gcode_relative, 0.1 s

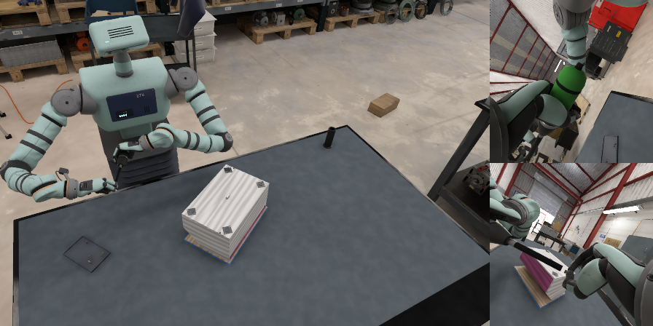R 476 -149 296, -10 62 -78, 39 74 55, 0, tips 15 35 90, 16 45 91, 6 38 53. L 315 -113 268, 11 -57 -81, 28 80 -52, 0, tips 12 -34 103, 17 -39 104, 4 -37 101. Base. Camera 1314 -112 1151, -64 34 -69, 42 90 5

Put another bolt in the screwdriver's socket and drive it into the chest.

T1 M100 (thumb) 1.1 -0.8 0.7
